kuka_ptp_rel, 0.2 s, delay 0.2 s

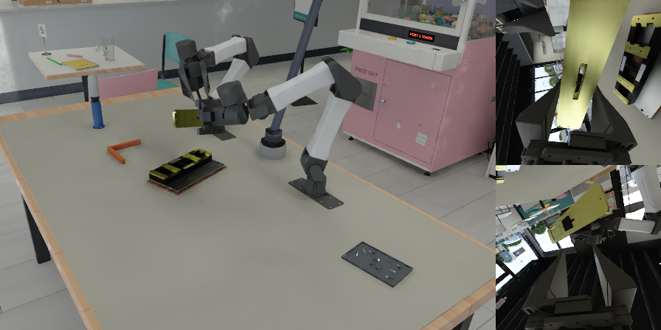R joints 14 -47 145 4 31 0, 246 -104 235, 29 95 -11, -94 31 18, 48. L joints 30 -17 135 -8 53 62, 302 8 209, 35 -89 -28, 14 35 -93, 54. Camera 965 1171 723, -52 -72 -45, -82 58 3

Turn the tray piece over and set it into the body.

R: PTP_REL {A1 6.14, A2 -1.58, A3 2.13, A4 -4.52, A5 -0.46, A6 -0.28}
L: PTP_REL {A1 2.14, A2 -2.75, A3 6.49, A4 -11.06, A5 -5.71, A6 9.67}
L: GRIP(44.0)
